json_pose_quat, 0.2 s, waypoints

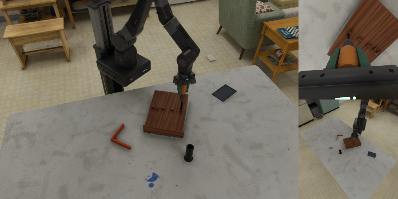R 549 -12 225, 0 0 -100, -32 -95 0, 37. Base. Camera 1118 -838 1172, -50 49 -71, 72 69 -3
{"arm": {"position": [0.549, -0.012, 0.225], "rotation": [0.000, -0.987, 0.160, 0.002], "gripper": 0.037}, "base": [0.000, 0.000, 0.000]}

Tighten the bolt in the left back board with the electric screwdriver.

{"arm": {"position": [0.549, -0.012, 0.223], "rotation": [0.000, -0.987, 0.160, 0.001], "gripper": 0.000}}
